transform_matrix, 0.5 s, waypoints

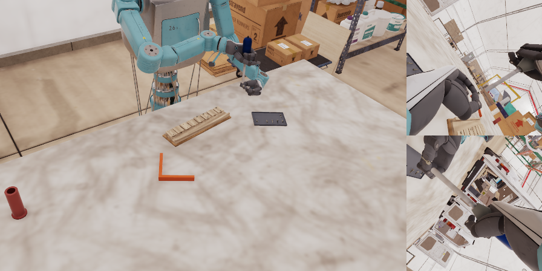R 539 97 291, 100 -5 -4, 5 100 -1, 0, tips 37 63 103, 19 34 73, 5 33 72. L 484 105 129, -10 -96 24, -100 10 -2, 0, tips 18 -39 106, 19 -52 108, 7 -44 70. Base. Camera 1548 -922 1060, -61 47 -64, 57 82 6
right matrix: -0.042 0.050 0.998 0.539 -0.011 0.999 -0.050 0.097 -0.999 -0.013 -0.042 0.291; gripper: 0.000; thumb: 0.037 0.063 0.103; index: 0.019 0.034 0.073; middle: 0.005 0.033 0.072
left matrix: 0.001 -0.995 -0.098 0.484 0.245 0.095 -0.965 0.105 0.970 -0.023 0.243 0.129; gripper: 0.000; thumb: 0.018 -0.039 0.106; index: 0.019 -0.052 0.108; middle: 0.007 -0.044 0.070
base: 0.000 0.000 0.000

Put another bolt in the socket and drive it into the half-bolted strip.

right matrix: -0.048 0.051 0.998 0.540 -0.010 0.999 -0.051 0.047 -0.999 -0.012 -0.047 0.309; thumb: 0.035 0.066 0.102; index: 0.022 0.047 0.056; middle: 0.006 0.044 0.057
left matrix: 0.001 -0.995 -0.098 0.484 0.244 0.095 -0.965 0.104 0.970 -0.023 0.243 0.129; thumb: 0.018 -0.040 0.105; index: 0.019 -0.051 0.107; middle: 0.007 -0.044 0.069
